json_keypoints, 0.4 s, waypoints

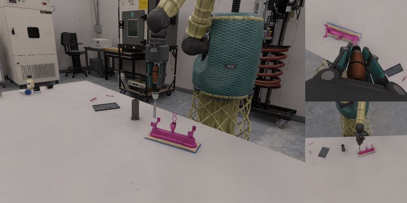R 604 -329 246, -1 0 -100, -23 -97 1, 28. Camera 1378 -160 429, -92 -22 -32, -24 97 3
{"arm": {"points": [604.7, -328.9, 366.0, 609.3, -305.9, 245.9, 598.4, -353.0, 246.2]}}

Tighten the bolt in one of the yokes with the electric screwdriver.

{"arm": {"points": [609.8, -323.6, 359.4, 611.9, -313.9, 239.4, 607.3, -333.8, 239.4]}}
